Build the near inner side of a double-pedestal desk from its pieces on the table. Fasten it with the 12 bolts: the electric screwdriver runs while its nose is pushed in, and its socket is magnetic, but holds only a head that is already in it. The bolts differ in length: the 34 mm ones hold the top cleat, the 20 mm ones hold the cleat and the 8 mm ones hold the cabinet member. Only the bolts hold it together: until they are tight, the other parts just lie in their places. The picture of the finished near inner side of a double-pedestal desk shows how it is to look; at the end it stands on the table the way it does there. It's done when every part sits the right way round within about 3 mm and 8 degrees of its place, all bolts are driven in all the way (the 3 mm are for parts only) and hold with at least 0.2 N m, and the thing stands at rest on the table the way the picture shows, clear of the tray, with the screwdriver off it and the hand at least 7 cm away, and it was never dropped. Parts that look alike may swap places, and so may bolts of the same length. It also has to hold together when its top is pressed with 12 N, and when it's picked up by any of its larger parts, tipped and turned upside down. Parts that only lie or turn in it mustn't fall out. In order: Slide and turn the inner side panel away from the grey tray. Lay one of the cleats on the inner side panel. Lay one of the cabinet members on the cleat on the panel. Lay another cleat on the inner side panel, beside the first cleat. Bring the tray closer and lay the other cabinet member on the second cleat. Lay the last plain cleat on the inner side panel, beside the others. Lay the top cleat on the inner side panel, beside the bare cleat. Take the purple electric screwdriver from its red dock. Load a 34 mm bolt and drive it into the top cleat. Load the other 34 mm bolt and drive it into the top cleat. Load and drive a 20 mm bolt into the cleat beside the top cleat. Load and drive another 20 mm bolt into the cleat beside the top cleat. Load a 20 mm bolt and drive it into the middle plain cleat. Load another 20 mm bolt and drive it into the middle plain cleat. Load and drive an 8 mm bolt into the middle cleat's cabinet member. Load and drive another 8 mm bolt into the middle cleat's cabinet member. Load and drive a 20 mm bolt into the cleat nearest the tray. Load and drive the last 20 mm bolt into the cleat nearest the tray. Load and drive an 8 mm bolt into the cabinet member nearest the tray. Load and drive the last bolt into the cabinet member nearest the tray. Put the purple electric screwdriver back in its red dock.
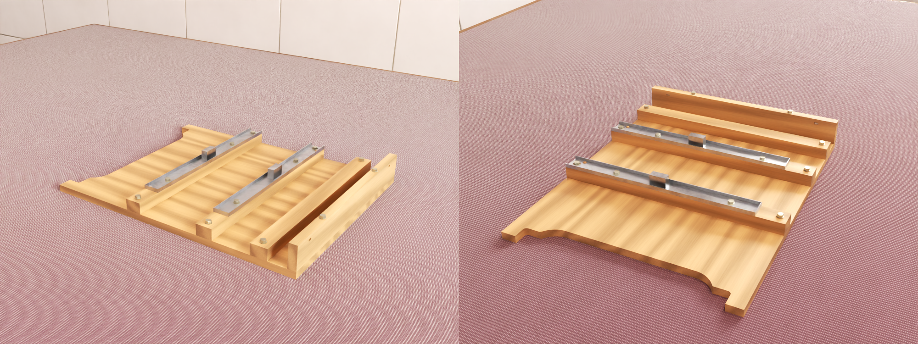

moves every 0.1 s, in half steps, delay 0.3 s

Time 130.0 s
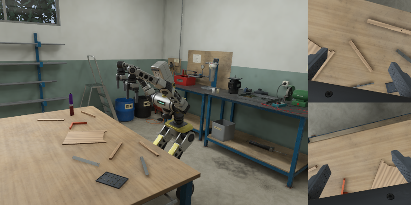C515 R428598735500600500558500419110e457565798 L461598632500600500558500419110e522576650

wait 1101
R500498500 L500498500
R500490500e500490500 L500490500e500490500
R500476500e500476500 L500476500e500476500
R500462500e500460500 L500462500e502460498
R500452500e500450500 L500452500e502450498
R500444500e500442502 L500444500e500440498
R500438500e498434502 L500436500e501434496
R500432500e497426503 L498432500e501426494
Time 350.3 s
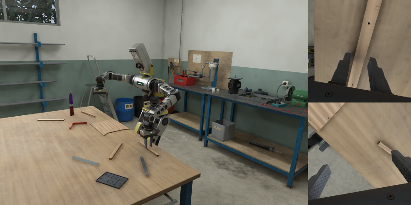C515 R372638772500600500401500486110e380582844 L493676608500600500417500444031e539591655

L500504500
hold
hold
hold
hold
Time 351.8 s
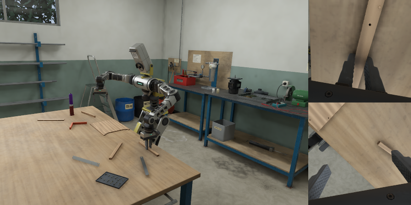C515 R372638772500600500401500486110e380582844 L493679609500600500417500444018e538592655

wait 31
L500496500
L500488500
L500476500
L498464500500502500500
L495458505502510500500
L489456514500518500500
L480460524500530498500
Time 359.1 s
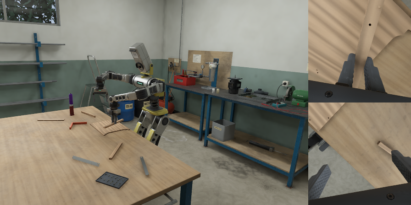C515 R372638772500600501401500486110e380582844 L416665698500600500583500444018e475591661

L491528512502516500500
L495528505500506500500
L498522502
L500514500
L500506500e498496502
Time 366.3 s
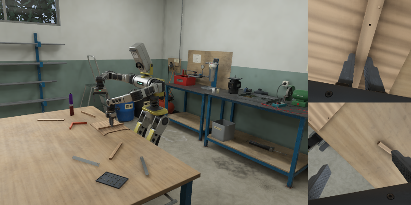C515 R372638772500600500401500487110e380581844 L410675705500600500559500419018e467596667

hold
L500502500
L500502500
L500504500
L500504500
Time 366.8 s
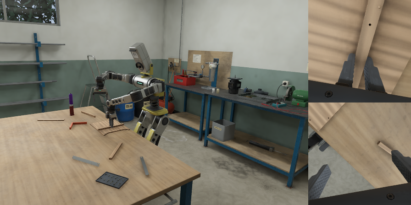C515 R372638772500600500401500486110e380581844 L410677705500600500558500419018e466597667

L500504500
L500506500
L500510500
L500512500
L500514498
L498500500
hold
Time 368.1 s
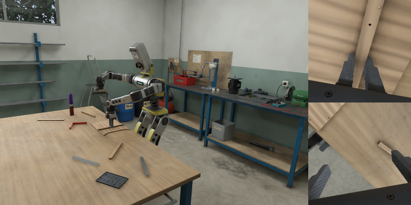C515 R372638772500600500401500487110e380581844 L409677705500600500558500419018e466597668

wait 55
L500500498500500500515
L500500498500500500509
L500500500
hold
hold
hold
hold
hold
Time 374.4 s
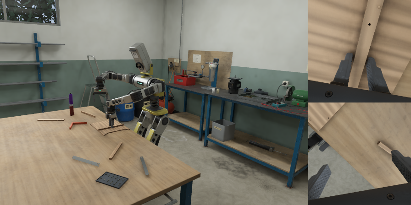C515 R372638772500600500401500486110e380581844 L409677705500600500558500419027e466597667

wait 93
L500498500
L500492500
L500484498
L501474494
L505466487498498500504
L514462472496494499500
L526464457496488499500
L534472438494484499500
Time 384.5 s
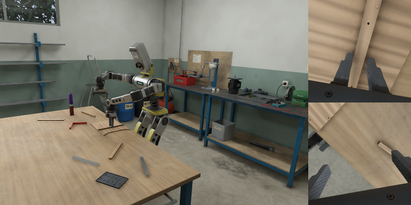C515 R372638772500600500401500487110e380581844 L410673704500600500559500419027e468594666

L542482423492482498500
L549492411490480500500
L552498403488478499503
L554502404488476499500
L554502406490476500504
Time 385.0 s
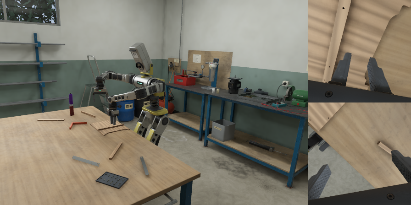C515 R372638772500600500401500487110e380582844 L418665689501600494569495427031e480589658

L554502406490476500500
L552500405488476499500e558488486
Re500500500 L552496405487476501500
L553496401487478501504e558492490
L553498401487478501500
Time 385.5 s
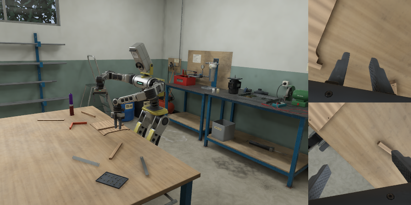C515 R372638772500600500401500487110e380581844 L432666663503599485583489445036e498587652

L550496405489478504500
L552504407489478504500
L550502405487476503504
L550498405487476503500
L552496407487478505500
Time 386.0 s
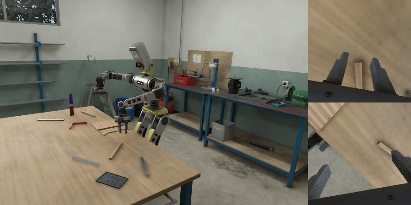C515 R372638772500600500401500486110e380581844 L446665637505597475593486465040e513587650

L550496405487478505500
L551500403488478506500
L551500403488478506500
L552498403486478507500
L550496405486480507500e504500501
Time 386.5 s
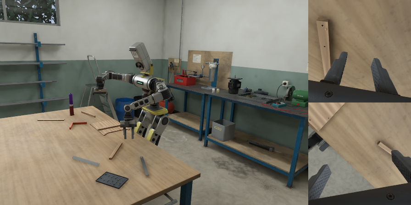C515 R372638772500600500401500486110e380581844 L460665612508594466598487487044e521588651

Re500504500 L550498407486480507500
L548498406486480507500e490506498
L549500411488480508500
L539494425490484508500
L533502444493488505500
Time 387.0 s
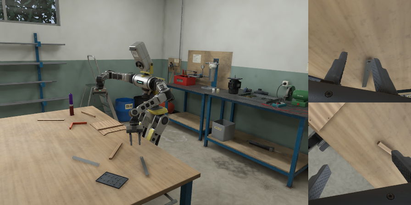C515 R372638772500600500401500486110e380581844 L472664588509590458600493506044e522589651

L521502462493492503500
L512500476495494503500
L507498489
hold
hold
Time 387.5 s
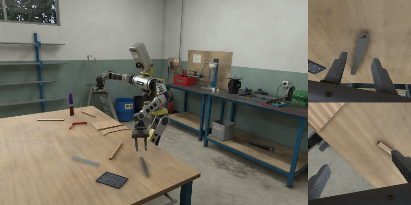C515 R372638772500600500401500487110e380582844 L482664570511587452598499520044e518592650

hold
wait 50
L500500500500500500503
L500504500
L500512498500500500492
L500524500
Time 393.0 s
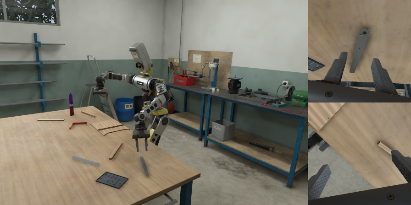C515 R372638772500600500401500486110e380582844 L483664569510587451598500521047e518592650

L498536502500500500492
L498540502
L500538500
L500532500
L500526498
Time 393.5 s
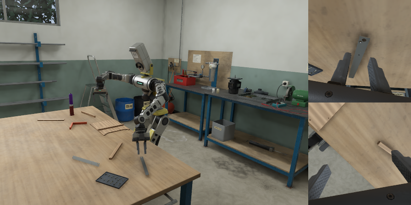C515 R372638772500600500401500486110e380582844 L483670569511587451598500521032e516594651

L500516498
L500510500
hold
hold
L500500500
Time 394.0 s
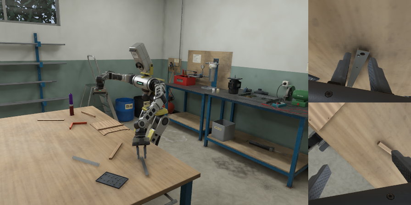C515 R372638772500600500401500486110e380582844 L483677569511587451598500521032e512599651

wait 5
L500500500500500500492
hold
L500500500500500500492
hold
L500500500500500500492
hold
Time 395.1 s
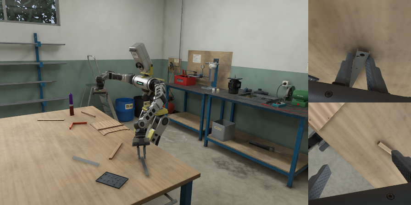C515 R372638772500600500401500486110e380582844 L483677569511587451598500521019e512599651

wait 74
R502500498498502498500 L500494500
R505500497495504497493 L500486500
R510500494491508494500 L502472498
R515500489488512489491 L502460500
R520502486483516484500 L498448508502498500500
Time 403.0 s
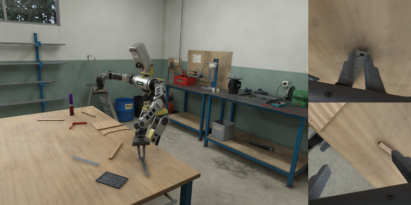C515 R372638772501600499401501488103e380582844 L483676569510587452598500521018e513598651

R522502482480518481491 L492442517506496501500
R525500479476520478500 L483438531511492505500
R526500477477522476491 L473440545519486506500
R525500479477522474500 L466446562527480508500
R525500479477522474491 L457454574530478511500
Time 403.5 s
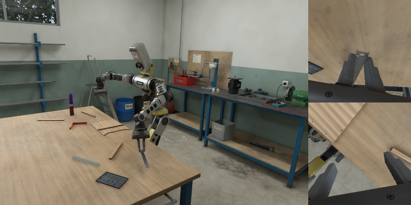C515 R378638767514597482401515501085e382584849 L481662573510589456597501524018e519591651

R525498481477522472500 L451456581535476510500e486474499
R527496481479520473491 L450456587537472508500
R527496479480518471500 L448456593538472506500
R527498479480518469492 L452458596538472506500
R525496479480518469500 L449460597538472504500
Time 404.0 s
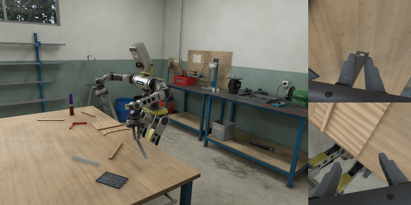C515 R384637762531586458410540515058e385586855 L470649592509598484590499544018e517584650

R525496479482518469492 L449468599538472502500
R525494479483516467500 L447476601539472501500
R525494481483514467495 L449480601539472499500
R524496483483514465500 L449484601540472497500e473500502
R524496483483512465500e503518505 L447486599538474494500
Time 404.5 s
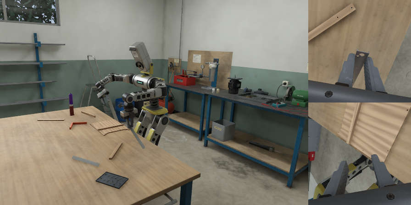C515 R392636756545566439428567519042e388590858 L457639618505598520576484563018e513583650

R524494483484510464500 L445484598539474492500
R522492482486510464497 L444482602539474490500
R524496485486508464507 L446484603539476490500
R522494484486508464500 L447482601540476488500
R522494482486506464500 L448480597540478488500
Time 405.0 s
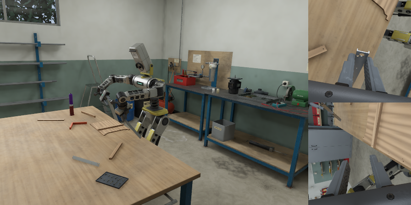C515 R398635752555539426456589515034e388594859 L443635644502585553558456569018e506584651

R522494482486506464500 L448478593540478486500
R522494482489504467500 L448480593540480484500
R520494482490502473500 L448482595540482484500e470518508
R518496482492502480500e497522485 L448490595541484483500
R518498482495502485500 L448498593539484482500e465530511
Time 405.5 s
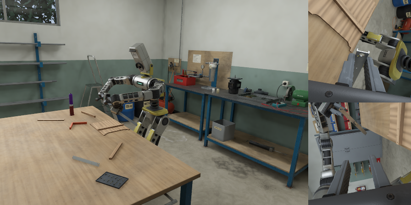C515 R404633747558511420488599505034e388600857 L430630670497561579538427557018e499589652

R519500480498500491500 L449506591539486480500
R517496477 L447504591541488481500
R515502477 L449512589539490480500
R515500479 L452512586537492482500
R514500483 L459512573533494483500e464540525
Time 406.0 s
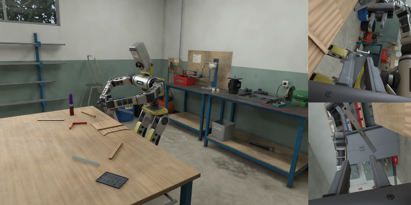C515 R409633742559500419500600500034e387605852 L416629695494529596517406529018e489598655

R511500486 L466510560528494486500
R507500489 L476508544521496490500
R506498493 L484504527514498493500
L493504513
hold
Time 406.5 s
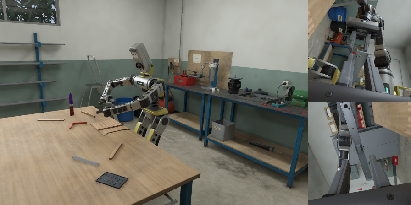C515 R412633737559501419499600500034e385607849 L406632713491502600502400502018e480608662

hold
L500500500
hold
hold
hold
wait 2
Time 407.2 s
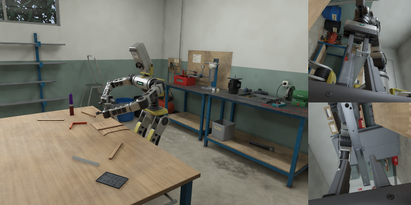C515 R412633737559501419499600500034e385607849 L405632715491500600500400500018e479610663

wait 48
R502498498498500500497
R506498493
R512498484500500500492
R519498478
R523498472502502500497
R523498470
R521498472
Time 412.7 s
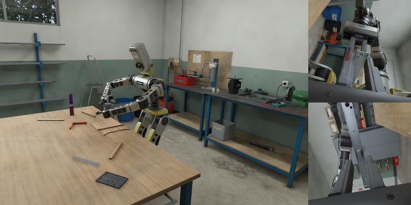C515 R415632734559500419499600500023e385609847 L405632715491500600500400500018e479610663

R517500477
R512500484
R508500492
R503500495
hold
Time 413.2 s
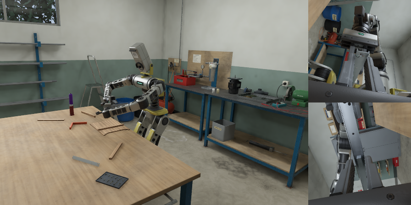C515 R420632727558501419499600500020e383611841 L405632715491500600500400500018e479610663

R500500500
hold
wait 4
R500500500500500500492
hold
R500500500500500500495
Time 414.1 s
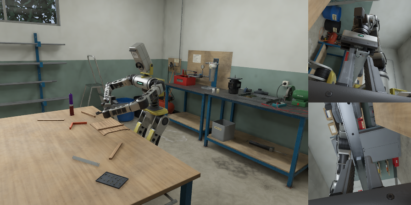C515 R420632727558501418499600500020e383612841 L405632715491500600500400500018e479610663

hold
R500500500500500500497
hold
hold
hold
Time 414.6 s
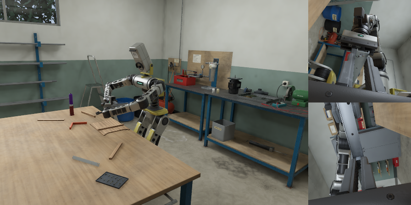C515 R420632727558501418499600501007e383612841 L405632715491500600500400500018e479610663

hold
hold
hold
hold
hold
hold
L500500500500500500516
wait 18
L502500492
L502500484
L504500472
L505500460498500500500
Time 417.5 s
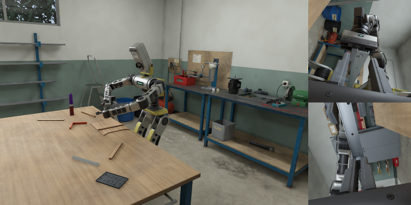C515 R420632727558501418499600501007e383612841 L405632715491500600500400500034e479610663

L516502448490500500500
R498502498502500502500 L528506441480500498500
R498508491509500506500 L545510436468500497500
R495516485518500512500 L560514435456500496500e558442462
R495526476529498519500 L574514435444500494500
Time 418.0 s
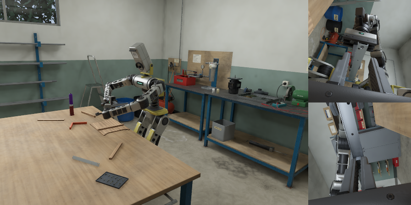C515 R420632727558501418499600501007e383611841 L407633705490505599500400505034e482607660

R492534472537500527500 L584514437434500493500
R487540466546500533500 L585516439432502493500
R484542464551500536500e473362391 L583516439432502493500
R480544463555500539500 L582514436432500493500e579444493
R477544464557500539500e532336341 L582512434430500492500
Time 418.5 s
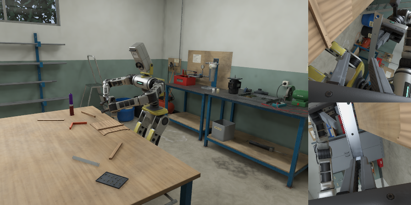C515 R419639721556530422483596524007e375594828 L426636688491551585495414551034e502590651

R473548465558500542500e568354333 L587514433430500492500e579472505
R471546465560502544500e599388334 L587508433430500492500
R473538465558502544500 L577498439438500492500
R477540466556500541500 L563500449448502493500
R482542471550500534500e587514388 L542502458462502494500
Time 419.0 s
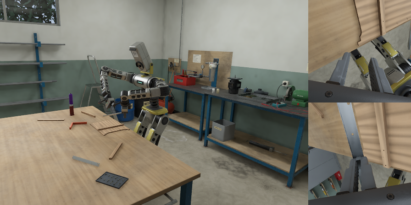C515 R413651711536580452453560565007e386557787 L448640670496592538491462592034e524579651

R487540477541500528500e555542420 L529500472474500496500
R491540486530500521500e531550445 L516500485486500497500
R496536489519500515500e517548463 L505500495494500499500
R498534491510500508500e503542478 L500500498
R499528496 L500498500
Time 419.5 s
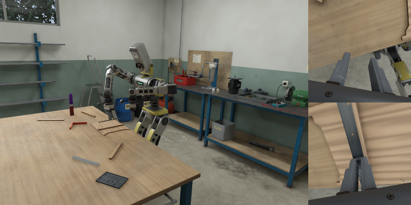C515 R407662704506600493442509581007e405560761 L461640659500600502490498600034e533579653

R500520498e493522496
R502514500500500500500
R500508502
hold
R500500500
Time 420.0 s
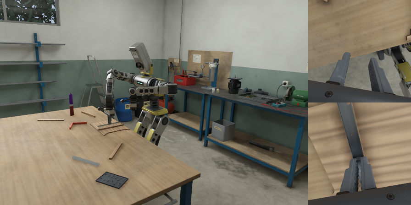C515 R406669703500600500442500581007e405568758 L461640659500600500490500600034e533579653

hold
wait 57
R500502500e493506503
R500506500
R500510500e491514504
R500510500
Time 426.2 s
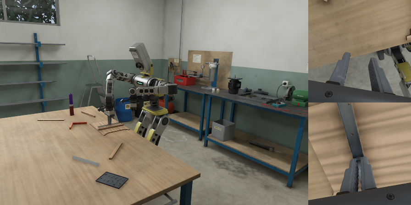C515 R406670703500600500442500581007e405568758 L461640659500600500490500600034e533579653

R498508500e491514504
R498506500
R500506500e491512504
R500504498
Re491510504
